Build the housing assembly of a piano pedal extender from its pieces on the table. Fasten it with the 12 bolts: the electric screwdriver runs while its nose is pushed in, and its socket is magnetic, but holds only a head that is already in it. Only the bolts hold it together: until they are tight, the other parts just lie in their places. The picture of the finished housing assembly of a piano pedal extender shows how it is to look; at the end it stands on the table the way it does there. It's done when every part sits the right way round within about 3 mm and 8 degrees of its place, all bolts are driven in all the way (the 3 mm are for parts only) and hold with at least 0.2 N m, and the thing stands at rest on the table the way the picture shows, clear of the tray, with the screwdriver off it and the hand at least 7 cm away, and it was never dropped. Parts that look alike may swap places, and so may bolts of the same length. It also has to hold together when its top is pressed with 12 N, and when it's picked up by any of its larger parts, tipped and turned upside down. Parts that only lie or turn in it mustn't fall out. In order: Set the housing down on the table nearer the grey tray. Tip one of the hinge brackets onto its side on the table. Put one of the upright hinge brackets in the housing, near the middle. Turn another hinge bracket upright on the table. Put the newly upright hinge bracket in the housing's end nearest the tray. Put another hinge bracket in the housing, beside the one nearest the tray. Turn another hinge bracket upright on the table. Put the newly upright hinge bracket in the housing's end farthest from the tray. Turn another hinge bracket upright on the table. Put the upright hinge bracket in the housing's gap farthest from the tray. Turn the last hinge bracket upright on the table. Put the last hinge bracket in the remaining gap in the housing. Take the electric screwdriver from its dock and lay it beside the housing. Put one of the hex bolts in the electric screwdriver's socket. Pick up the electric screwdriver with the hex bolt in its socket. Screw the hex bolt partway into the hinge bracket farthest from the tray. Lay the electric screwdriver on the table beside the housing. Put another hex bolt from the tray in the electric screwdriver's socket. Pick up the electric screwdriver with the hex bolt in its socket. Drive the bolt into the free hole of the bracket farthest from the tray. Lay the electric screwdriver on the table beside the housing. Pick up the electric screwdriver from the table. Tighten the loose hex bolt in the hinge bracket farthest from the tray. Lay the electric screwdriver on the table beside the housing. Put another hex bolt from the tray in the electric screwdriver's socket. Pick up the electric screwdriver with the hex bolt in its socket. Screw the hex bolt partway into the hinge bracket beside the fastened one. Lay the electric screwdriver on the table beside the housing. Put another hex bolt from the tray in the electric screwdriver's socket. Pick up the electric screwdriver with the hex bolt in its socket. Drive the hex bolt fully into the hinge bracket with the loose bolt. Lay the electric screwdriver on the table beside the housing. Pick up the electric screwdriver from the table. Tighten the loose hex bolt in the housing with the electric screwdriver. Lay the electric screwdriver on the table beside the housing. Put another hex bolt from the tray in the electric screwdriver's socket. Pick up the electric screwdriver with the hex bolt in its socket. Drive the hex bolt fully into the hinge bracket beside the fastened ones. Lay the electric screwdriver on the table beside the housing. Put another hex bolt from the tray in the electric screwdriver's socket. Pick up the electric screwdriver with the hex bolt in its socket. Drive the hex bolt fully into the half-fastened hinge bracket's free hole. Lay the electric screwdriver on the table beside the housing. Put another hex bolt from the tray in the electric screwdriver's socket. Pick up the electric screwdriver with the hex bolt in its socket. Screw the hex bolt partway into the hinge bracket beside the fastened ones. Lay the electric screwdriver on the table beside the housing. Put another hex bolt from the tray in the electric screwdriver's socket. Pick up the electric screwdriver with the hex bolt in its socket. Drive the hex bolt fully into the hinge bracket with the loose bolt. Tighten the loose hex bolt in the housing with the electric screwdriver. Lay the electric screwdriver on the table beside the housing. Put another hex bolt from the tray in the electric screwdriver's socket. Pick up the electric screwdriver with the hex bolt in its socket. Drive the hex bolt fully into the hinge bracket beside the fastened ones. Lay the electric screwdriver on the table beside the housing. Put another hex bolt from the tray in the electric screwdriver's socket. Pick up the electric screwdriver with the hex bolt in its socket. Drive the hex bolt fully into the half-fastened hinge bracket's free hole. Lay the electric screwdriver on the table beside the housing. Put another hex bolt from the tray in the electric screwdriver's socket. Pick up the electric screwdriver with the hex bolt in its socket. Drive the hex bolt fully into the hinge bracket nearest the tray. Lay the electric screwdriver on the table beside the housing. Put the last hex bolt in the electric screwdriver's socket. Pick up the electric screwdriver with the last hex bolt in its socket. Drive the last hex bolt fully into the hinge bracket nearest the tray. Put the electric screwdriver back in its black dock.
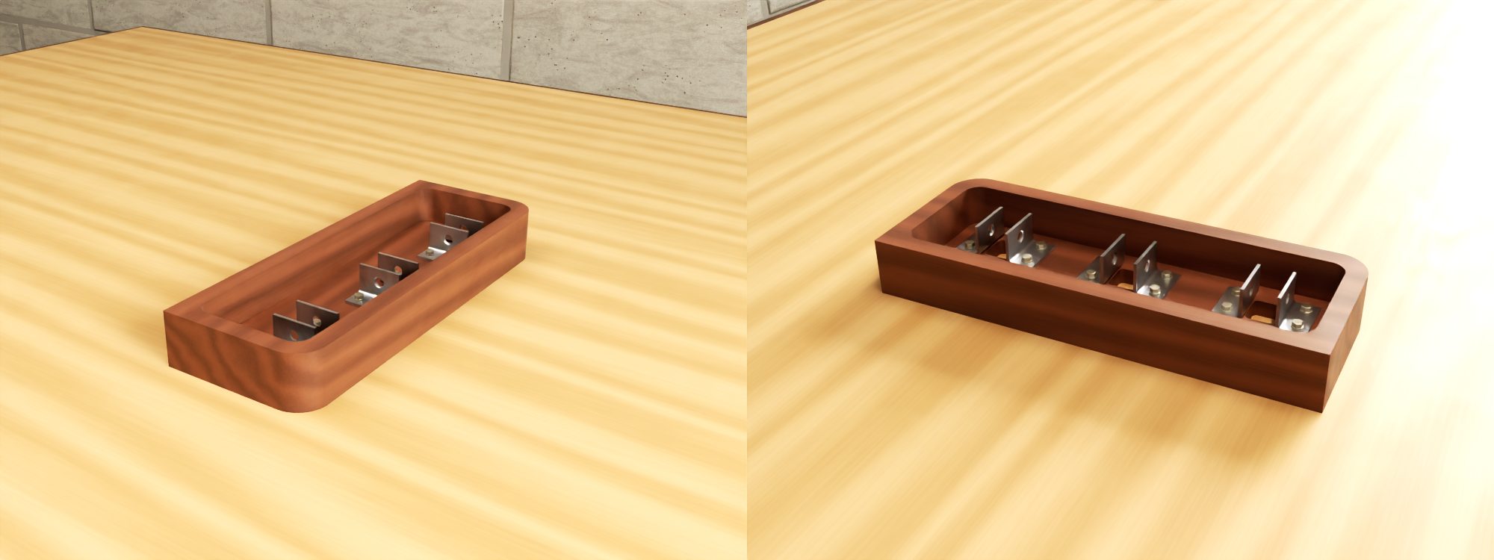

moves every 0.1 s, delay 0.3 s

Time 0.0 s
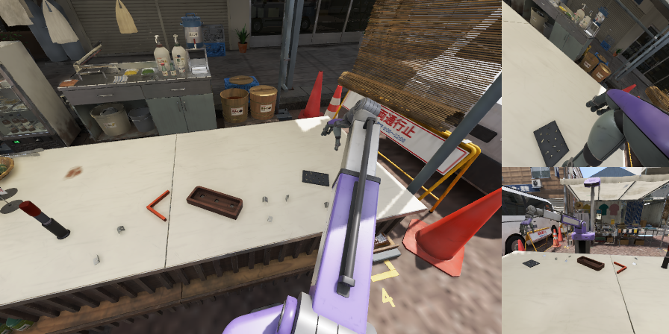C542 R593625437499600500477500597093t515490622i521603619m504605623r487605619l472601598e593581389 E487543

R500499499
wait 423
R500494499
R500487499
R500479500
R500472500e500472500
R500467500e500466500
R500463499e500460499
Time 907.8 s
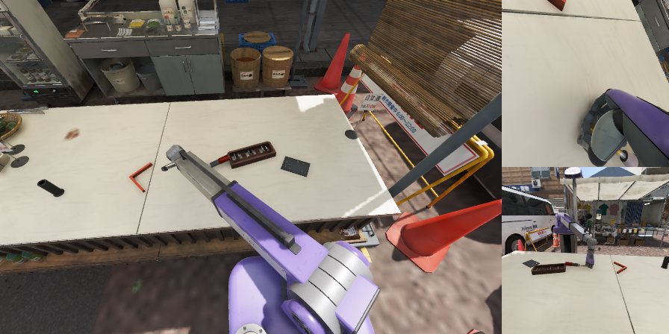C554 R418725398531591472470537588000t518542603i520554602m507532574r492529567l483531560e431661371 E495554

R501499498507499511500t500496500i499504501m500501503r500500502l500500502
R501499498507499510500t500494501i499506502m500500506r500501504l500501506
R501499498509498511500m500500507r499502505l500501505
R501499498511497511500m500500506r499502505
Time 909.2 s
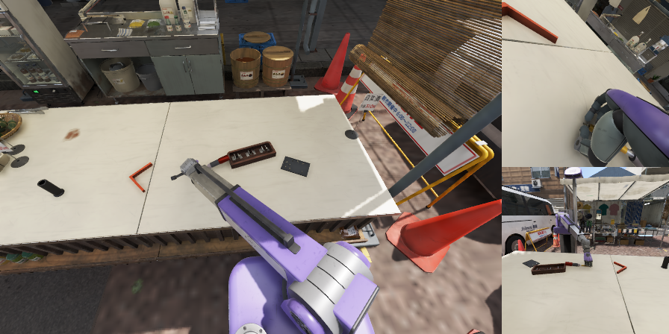C554 R417725398502600499459502591000t518535604i519561604m506535585r491531578l482532569e447666358 E495554

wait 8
R500499501501502501500
R499499502501504502500
R499500501
R500501500t500501500i500498500
Rt500502499r500500499l501500500
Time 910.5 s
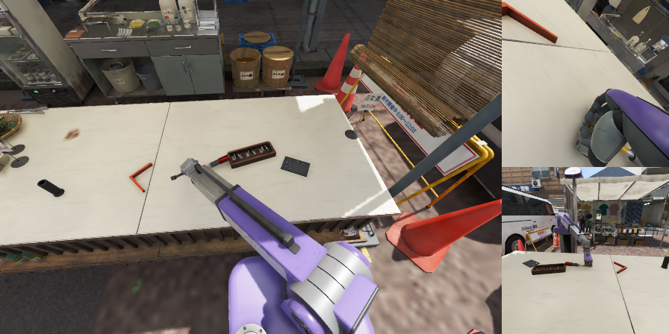C554 R417725399501600499460502592000t518535604i519561604m506536586r491531578l481532571e447666358 E495554

Rt500504498i500496499m500499497r500499497l501500497
Rt500507497i501494497m500498496r500499496l502499496
Rt500504498i501496498m500498496r500499496
Rt501505498i501496498m500498496r500499496l502499496
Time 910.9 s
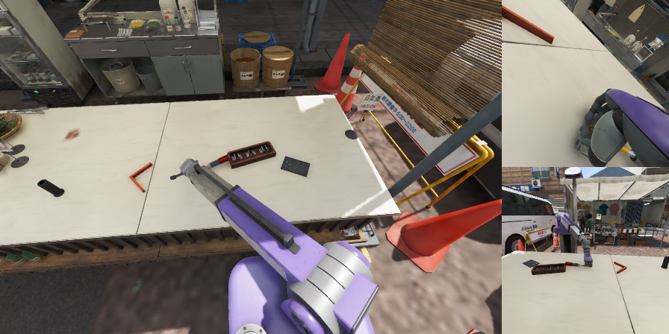C554 R417725399500600499463501593000t518536604i519560604m506536586r491531578l482532570e447666357 E495554

Rt500502500i500499500m500498496r500499496l501499496
R500500500t500503499i500497499m500499496r500499496l501499496
Rt500503499m500499496r500499496l501499496
R500500499t500504499i500496498m500499496r500499496l501500496
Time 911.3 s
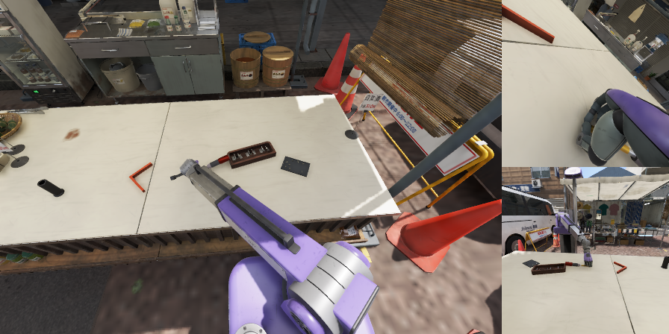C554 R417726399500600499463501593000t518542601i520555602m506534581r492530574l483531565e447667357 E495554

Ri501496499m500499496r500499496
R500500499m500499496r500499496
Rt501504498i501496498m501499496r500500496l500500498
Rt501505498m501500496r500500496
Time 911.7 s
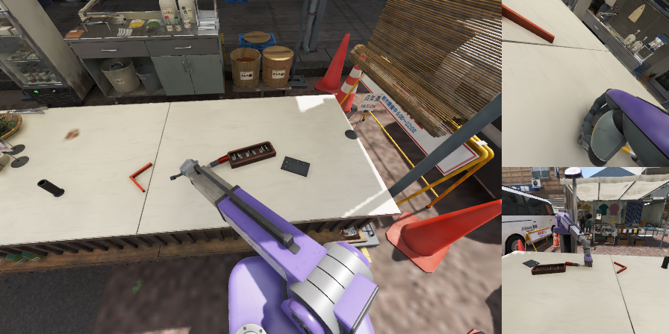C554 R417726399500600499463501593000t518543602i520554602m506533577r492529570l484530560e447667357 E495554

Rl500501499
Rm500501498r500500497
hold
R500499498504503499500t501504498i500497498
